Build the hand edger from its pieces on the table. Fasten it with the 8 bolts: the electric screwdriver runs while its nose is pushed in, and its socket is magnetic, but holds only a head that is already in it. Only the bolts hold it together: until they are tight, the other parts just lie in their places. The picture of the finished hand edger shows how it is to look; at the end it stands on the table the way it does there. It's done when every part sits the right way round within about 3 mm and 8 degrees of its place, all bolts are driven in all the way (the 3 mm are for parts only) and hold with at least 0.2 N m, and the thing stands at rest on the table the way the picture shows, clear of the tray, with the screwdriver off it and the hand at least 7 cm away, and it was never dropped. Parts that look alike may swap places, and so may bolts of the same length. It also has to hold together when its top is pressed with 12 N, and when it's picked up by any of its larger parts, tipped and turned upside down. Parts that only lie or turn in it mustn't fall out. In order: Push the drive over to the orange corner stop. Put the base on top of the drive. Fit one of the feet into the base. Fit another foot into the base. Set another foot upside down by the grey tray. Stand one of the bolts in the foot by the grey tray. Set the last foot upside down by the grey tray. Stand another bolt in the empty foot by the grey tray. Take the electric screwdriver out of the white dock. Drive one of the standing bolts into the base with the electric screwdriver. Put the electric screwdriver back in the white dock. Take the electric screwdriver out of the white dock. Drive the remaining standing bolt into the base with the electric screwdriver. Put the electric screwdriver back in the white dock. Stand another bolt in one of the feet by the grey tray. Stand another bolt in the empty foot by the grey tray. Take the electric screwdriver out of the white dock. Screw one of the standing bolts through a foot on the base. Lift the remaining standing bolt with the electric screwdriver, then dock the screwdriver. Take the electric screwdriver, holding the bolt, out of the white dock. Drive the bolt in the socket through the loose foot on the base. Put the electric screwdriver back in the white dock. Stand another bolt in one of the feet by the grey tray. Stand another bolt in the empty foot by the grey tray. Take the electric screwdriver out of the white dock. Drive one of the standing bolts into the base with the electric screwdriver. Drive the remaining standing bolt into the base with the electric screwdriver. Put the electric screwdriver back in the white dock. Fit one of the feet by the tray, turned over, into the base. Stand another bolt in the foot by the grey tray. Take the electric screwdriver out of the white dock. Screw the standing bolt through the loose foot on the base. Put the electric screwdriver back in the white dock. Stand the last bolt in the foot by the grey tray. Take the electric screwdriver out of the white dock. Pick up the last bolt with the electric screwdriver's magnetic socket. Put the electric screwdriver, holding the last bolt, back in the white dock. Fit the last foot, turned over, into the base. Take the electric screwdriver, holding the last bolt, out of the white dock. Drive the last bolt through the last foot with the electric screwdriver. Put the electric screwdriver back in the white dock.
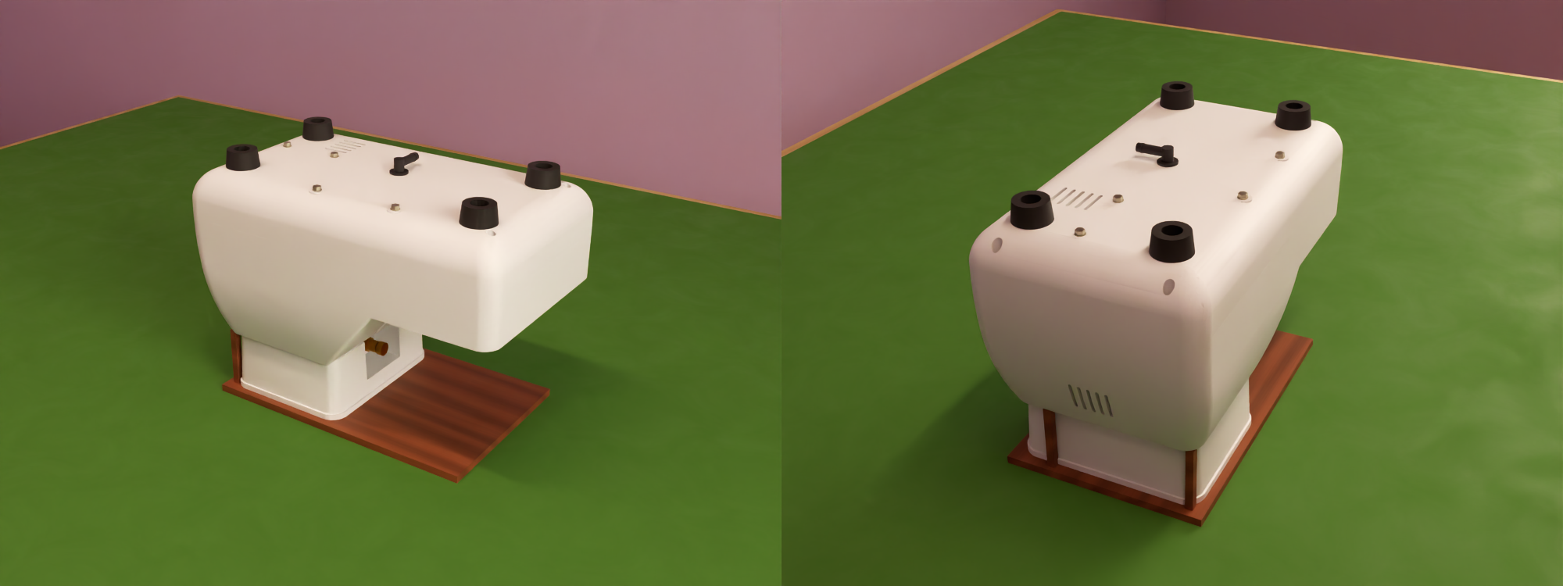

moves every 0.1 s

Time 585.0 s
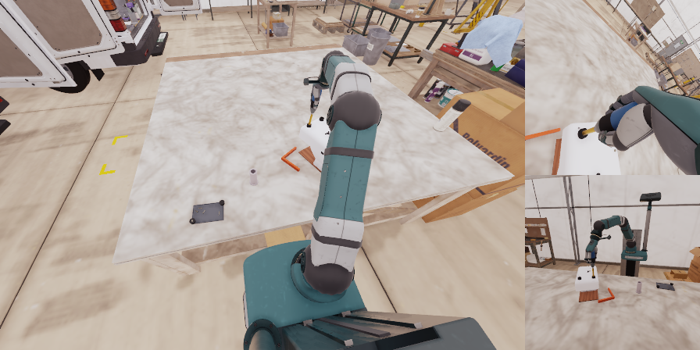C553 R563618441504600492510507599028t516526624i524570625m506569625e547557329

R500506500
hold
R500505500
hold
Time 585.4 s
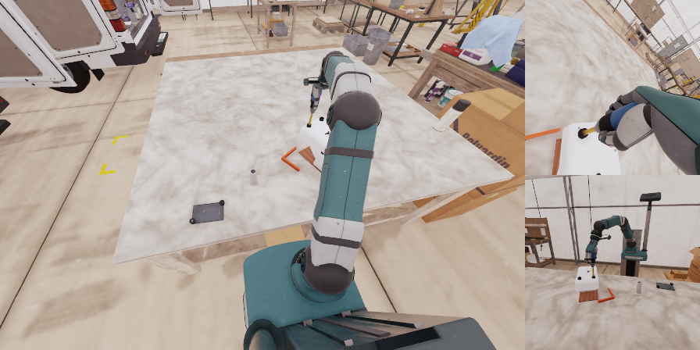C553 R563618441504600492510507599028t516526624i524570625m506569625e547557329

R500505500
R500506500
hold
R500506500t501528490
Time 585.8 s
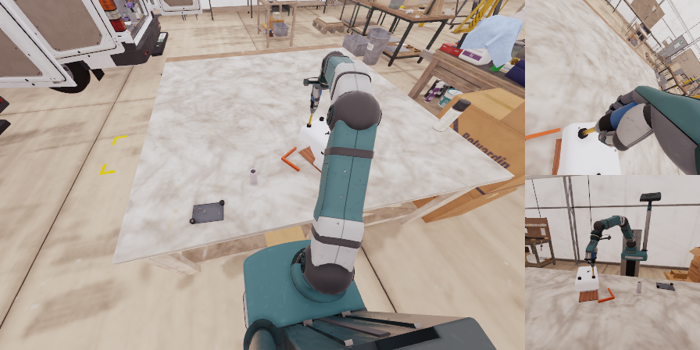C553 R563619441504600492510507599028t516526624i524570625m506569625e547557329

hold
Rt502528490
R500506500
hold
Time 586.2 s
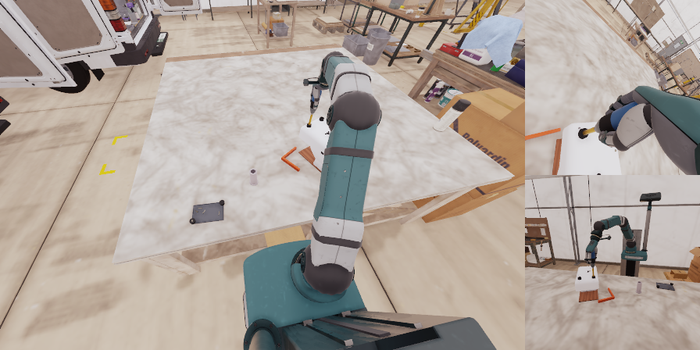C553 R562619441504600492510507599028t515526624i524569625m506569625e547556329

hold
Rt511528490i498491497
Rt517527491i498491498m498484494
Rt517528491
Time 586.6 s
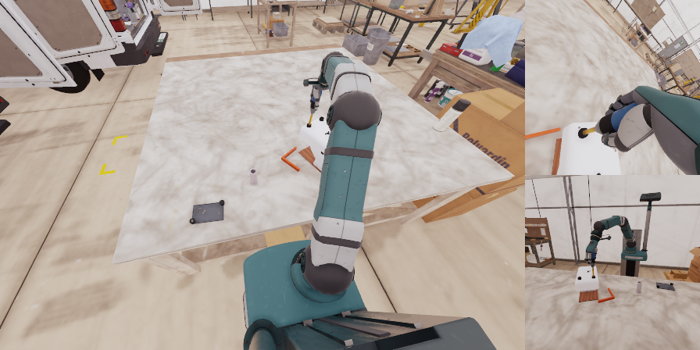C553 R563619441504600492509507599028t511527624i524569625m506569625e547556329

R500506501m499486495
R499506501i498488497
hold
hold
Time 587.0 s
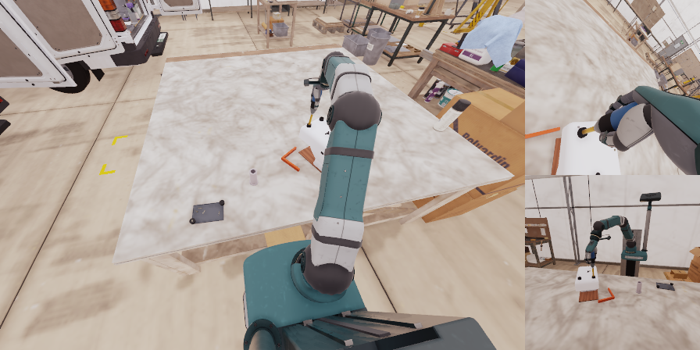C553 R563619441504600492510508599028t514526624i524570625m506568625e547557329

hold
hold
hold
hold
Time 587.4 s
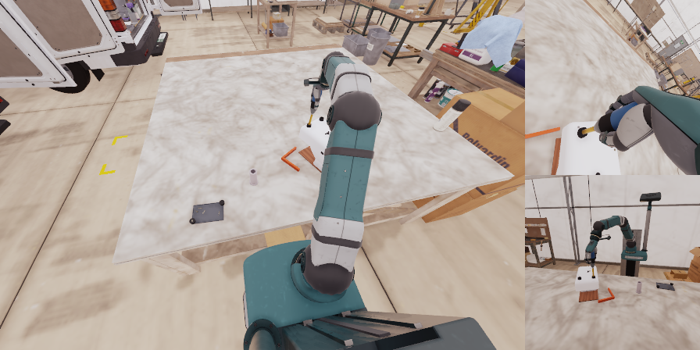C553 R563619441504600492510508599028t514526624i524570625m506568625e547557329

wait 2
Ri498487497
hold
Rt509528489
hold
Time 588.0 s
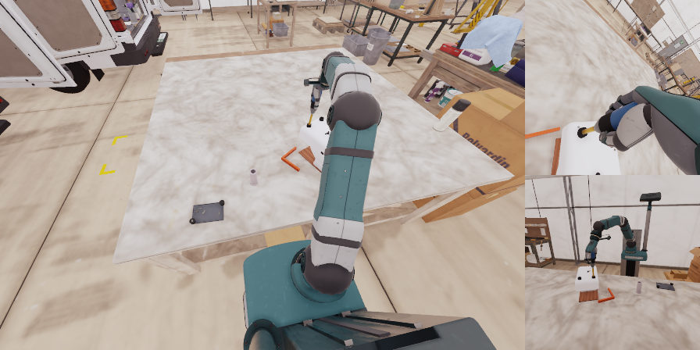C553 R563619441504600492510508599028t515526624i524570625m506568625e547557329

hold
Rt508528490i498487496m500488495
hold
hold
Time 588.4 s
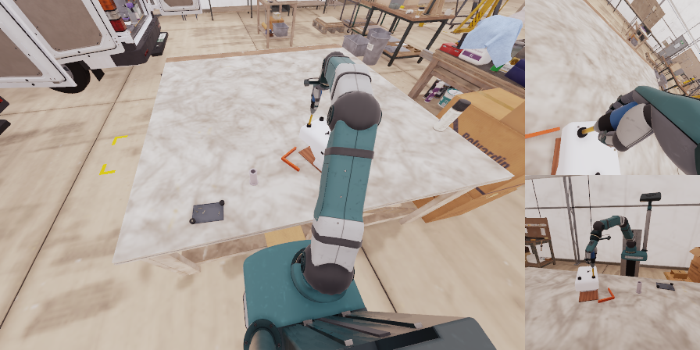C553 R563619441504600492510508599028t516526624i524570625m506567625e547557329

Rt506528490
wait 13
Rt505528490
hold
hold
hold
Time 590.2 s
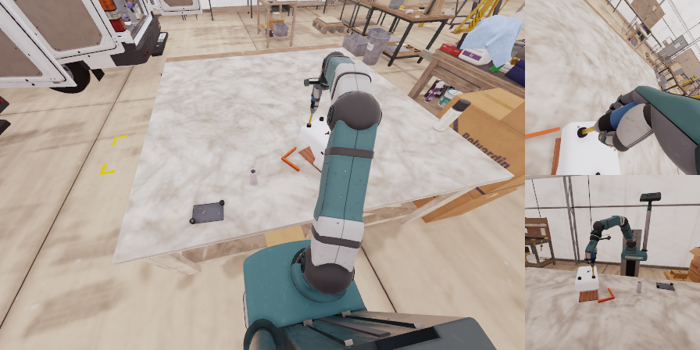C553 R563619441504600492510508599028t516526624i524570625m506568625e547557329

hold
hold
hold
hold
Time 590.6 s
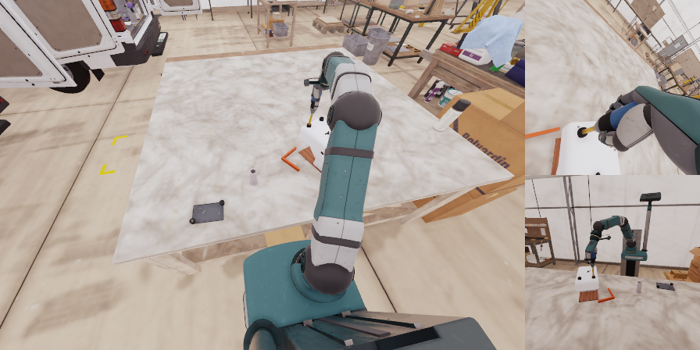C553 R563619441504600492510508599028t516526624i524570625m506568625e547557329

R497503501
R498496501
R498490501
R498486500
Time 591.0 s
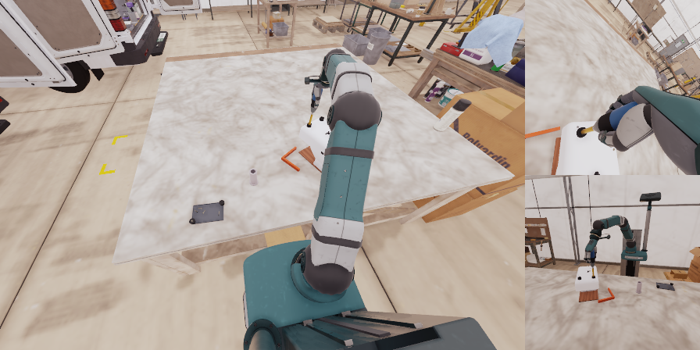C554 R563617440504600491510509599028t516526624i524571625m506568625e547557329

R496479499
R493479497
R488483495500499500500t503528490
R478486490500497500500
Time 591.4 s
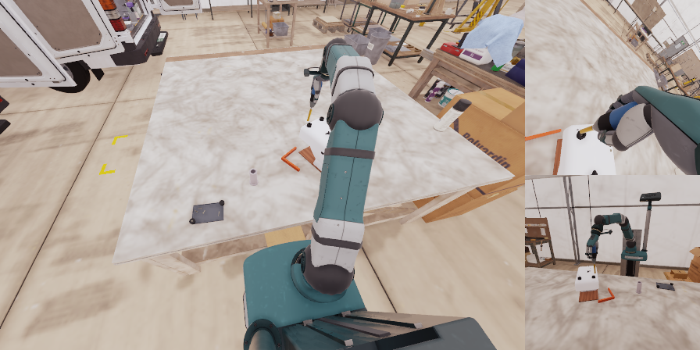C553 R561610440504600492509508599028t517527624i524571625m506567625e546555327

R467488484500495500500
R459490480500493500500
R455492479500492500500t502527490
R453492478499492500500
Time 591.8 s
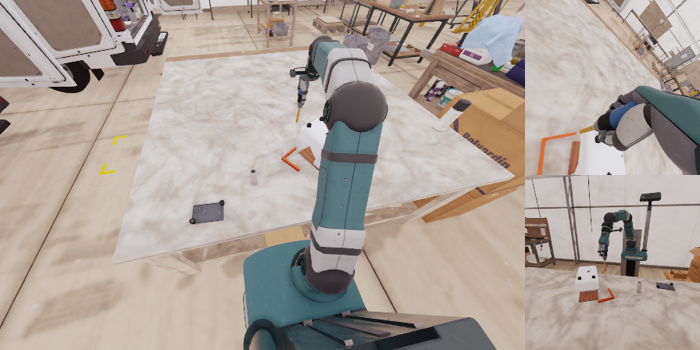C553 R545606432505600492499508600028t517527624i524571625m506567625e540547319

R451491476499492500500
R450490477500491500500
R450489477500491500500
R450489476499491500500t502527490
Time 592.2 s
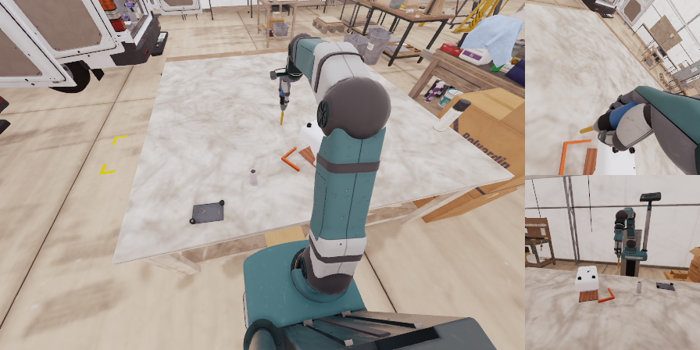C553 R522602421506600493485508598028t517527624i524571625m506567625e534541310

R450490474499491501500
R451493473500491500500
R453499471500490500500
R454508470500490500500t501527490
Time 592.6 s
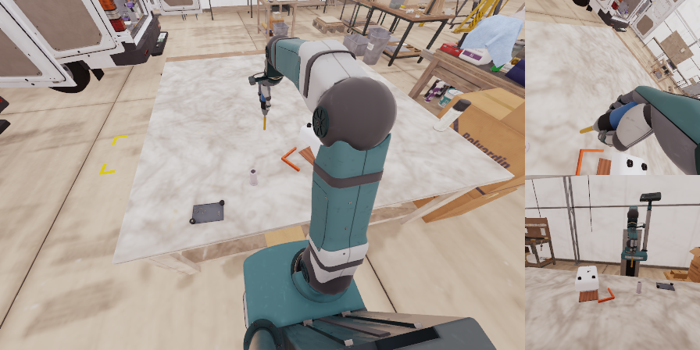C553 R502601409507600494470508595028t517527624i524571625m506567624e530537301

R456514470500491500500
R460518470499491500500
R462520470499491500500
R462520470500491500500
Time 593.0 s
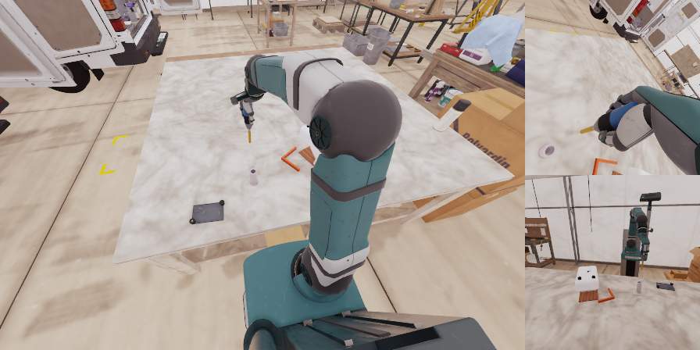C553 R485609397508600495457508590027t516527624i524571625m506567624e528535295

R461520469500490500500
R460521466500490501500
R460521465500490501500
R462521466500490500500
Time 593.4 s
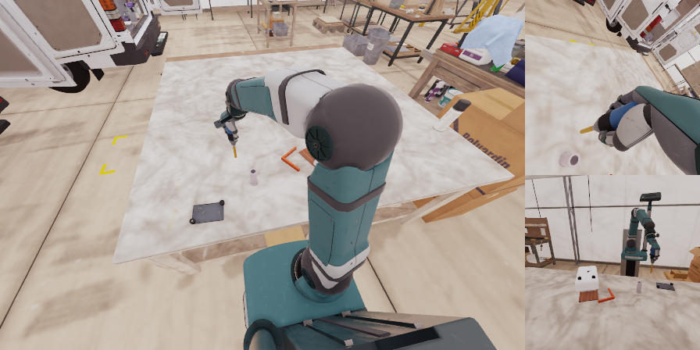C553 R469618383509600497444508582027t516527624i524571625m506567624e525534291

R463521468499490500500
R462522467499490500500
R462523465500490501500
R465523465500490501500
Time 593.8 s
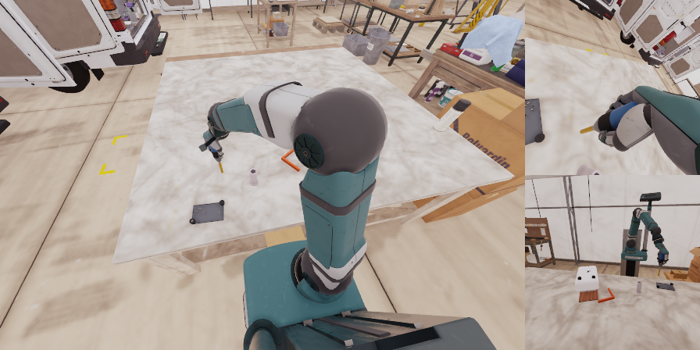C553 R454629369510600498432508573027t516527624i524571625m506567624e521535290

R466523465500490500500
R465523464500489500500
R465522462500489500500
R466521461500490501500
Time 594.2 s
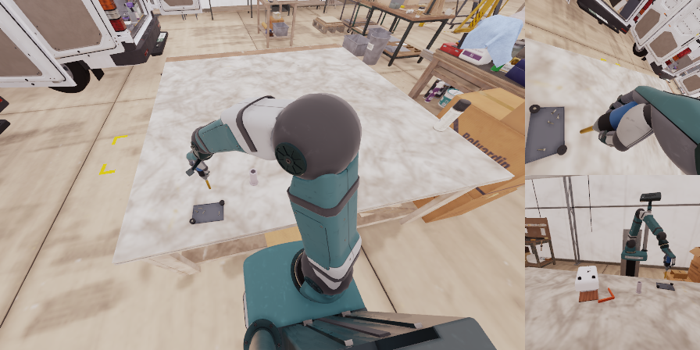C553 R440639354510599500421508561027t516527624i524571625m506567624e515536289

R467520461500490501500
R468521460500489500500i498485497
R467520460500489500500
R468520461499490501500
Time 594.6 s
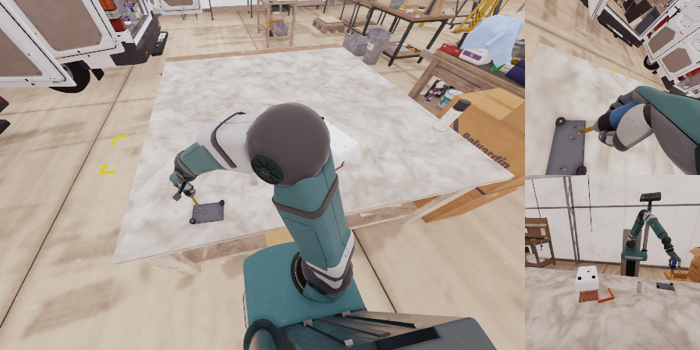C553 R428647340510599501413508549027t516527624i524571625m506567624e507538289

R473517466500492501500
R480512474500494501500
R487506483500496500500
R493502492500498500500
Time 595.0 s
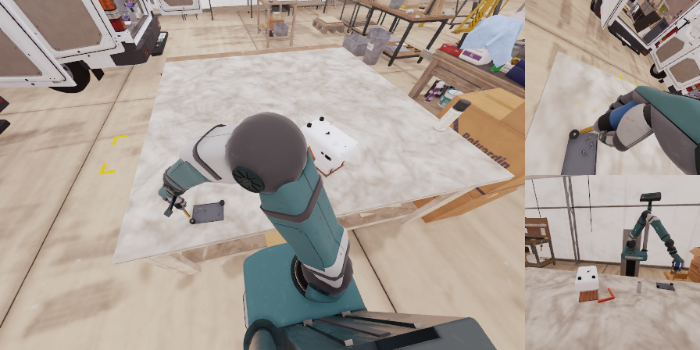C553 R420653330510599502409508540027t516527624i524571625m506567624e501541288

Rt502527491
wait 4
Rt502527490
hold
hold
Ri498485496
hold
hold
Rm500489496
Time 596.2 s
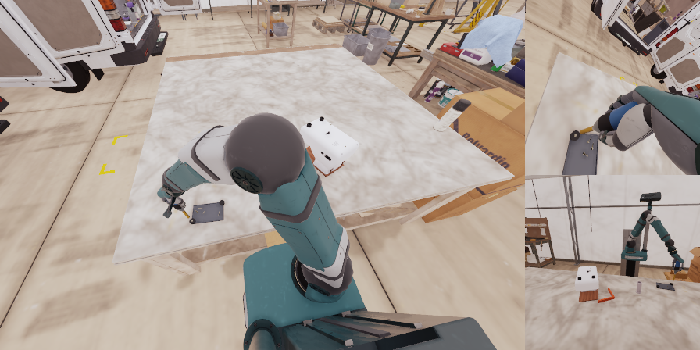C553 R419653329510600502409508540027t515527624i524571625m506567624e501541288

hold
hold
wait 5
R501504499
R502510498
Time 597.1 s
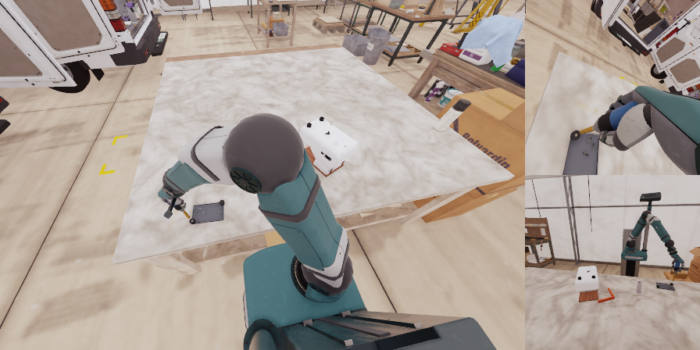C553 R419655329510599502409508540027t515527624i524571625m506568625e500541288

R502512498500499500500
R502511498
R502509499
R501507499
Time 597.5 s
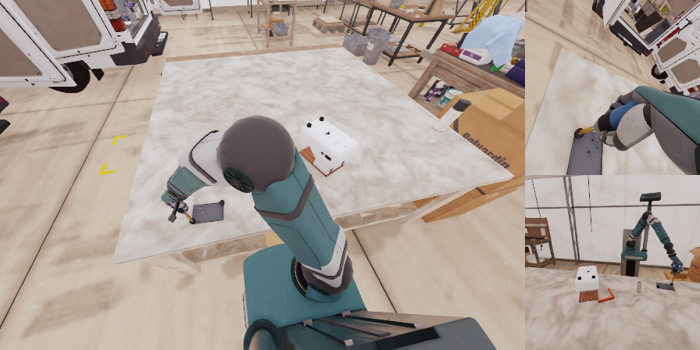C553 R420660328510599502408508539027t515527624i524571625m506568625e498543289

R500503500
R500500500
hold
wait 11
R501500500
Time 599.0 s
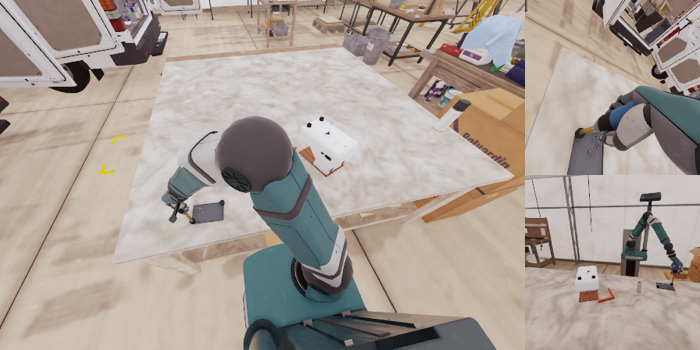C553 R420661328510599502408508539027t515527624i524571625m506568625e497543290

R501502500
R501503500
R501504500
R501505500500500500500
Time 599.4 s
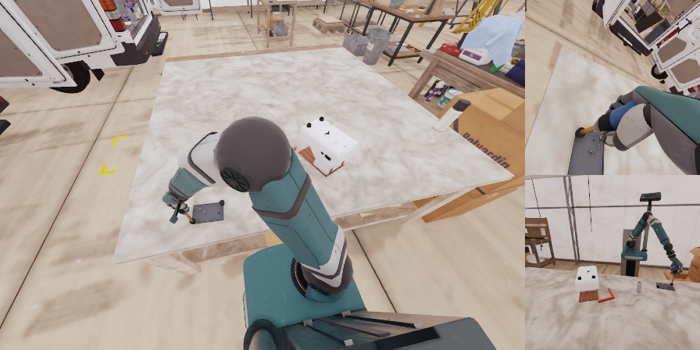C553 R420662328510600502408508539027t515527624i524571625m506567625e497544290

hold
hold
R501503500
R501504500
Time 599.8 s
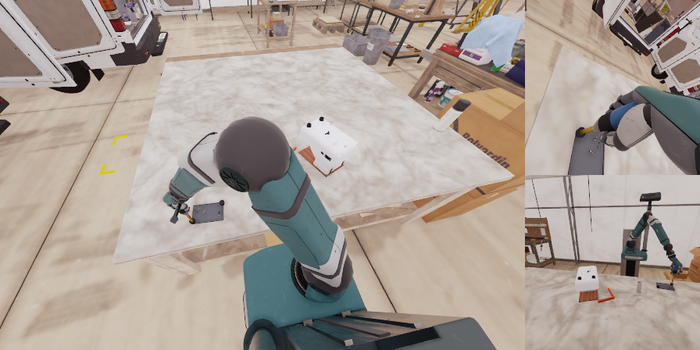C553 R420662328510600503408508539027t514527624i524570625m506568625e497544290

R500504500t504527491
hold
R501504500
hold
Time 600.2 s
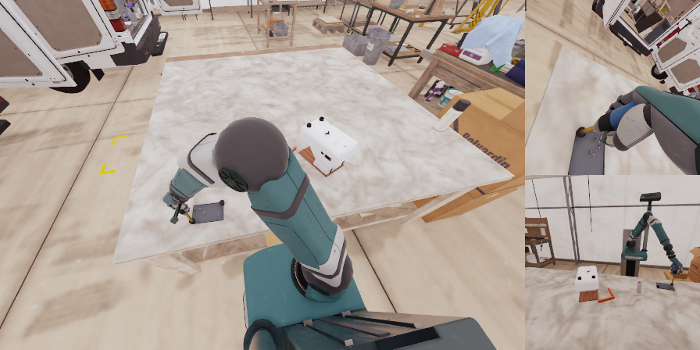C553 R420663328509600503408508539027t514527624i524570625m506567625e496544290

R501504500
R500504500t504527490
hold
R501504499
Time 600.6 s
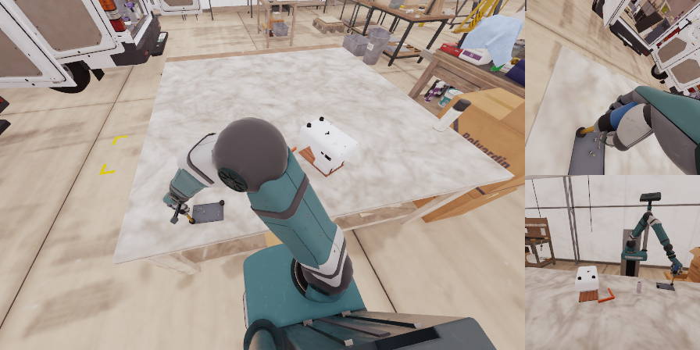C553 R419663328509600503408508539027t514527624i524570625m506567625e496544290

R502504499
hold
R502505500
Rt505527491
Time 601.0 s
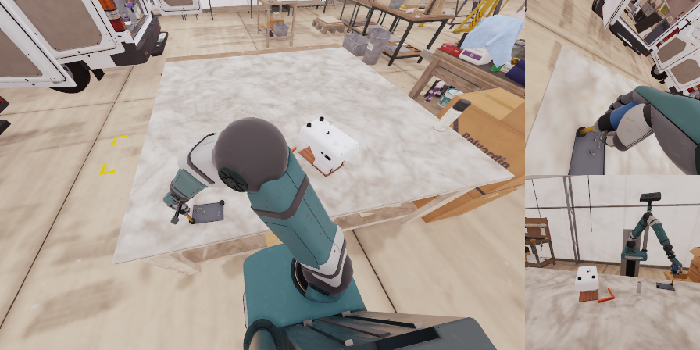C553 R420663328509600503408507539027t514527624i524570625m506568625e496544290

R501505500
hold
Rt505527490
hold
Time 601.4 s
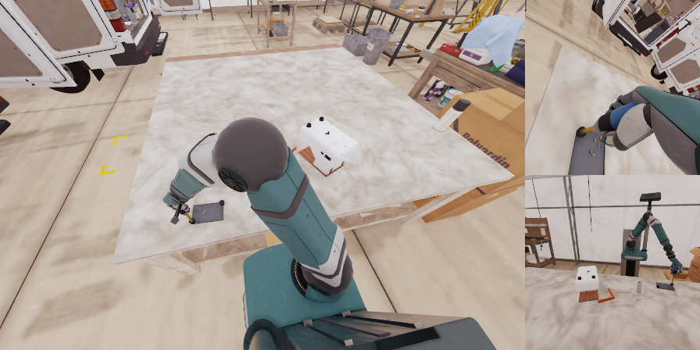C553 R420663328509600503408507539027t515527624i524570625m506567625e496544290

hold
hold
hold
Ri497485495
